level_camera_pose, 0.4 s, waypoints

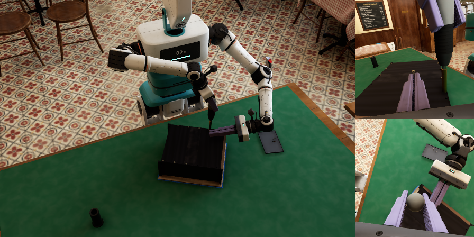R 147 1124 1192, 38 91 15, 37 0 -93, 33. L 141 1236 1122, -98 21 -3, -3 0 100, 2. Base. Camera 2160, -1 71 70, 100 2 0
R537781548538591515537500407033 L535809530402521497497500600002 B500500500

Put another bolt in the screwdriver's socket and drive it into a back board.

R537781548538591515537500407001 L535809530402521497497500600000
